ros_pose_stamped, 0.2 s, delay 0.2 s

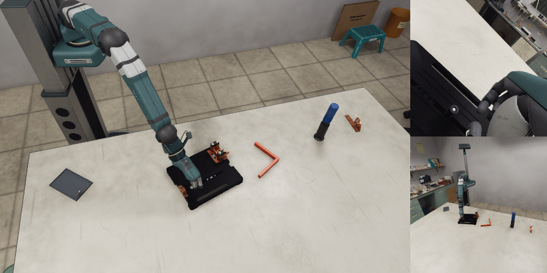R 533 -551 52, 8 -1 -100, 56 -82 5, 7, tips 17 31 106, 18 63 108, 7 44 74. Base. Camera 555 -1153 1047, 2 65 -76, 100 -3 0
pose: {position: {x: 0.5326, y: -0.5511, z: 0.0517}, orientation: {x: 0.954, y: 0.297, z: 0.040, w: 0.015}}
gripper: {position: 0.0070}
thumb: {thumb_x: 0.0174, thumb_y: 0.0314, thumb_z: 0.1064}
index: {index_x: 0.0181, index_y: 0.0628, index_z: 0.1078}
middle: {middle_x: 0.0066, middle_y: 0.0439, middle_z: 0.0736}
base: {forward: 0.0000, left: 0.0000, turn_left: 0.000}

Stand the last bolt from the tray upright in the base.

pose: {position: {x: 0.5002, y: -0.5614, z: 0.0567}, orientation: {x: 0.953, y: 0.302, z: 0.015, w: 0.006}}
thumb: {thumb_x: 0.0178, thumb_y: 0.0311, thumb_z: 0.1062}
index: {index_x: 0.0181, index_y: 0.0628, index_z: 0.1077}
middle: {middle_x: 0.0066, middle_y: 0.0439, middle_z: 0.0737}
base: {forward: 0.0001, left: 0.0000, turn_left: 0.000}
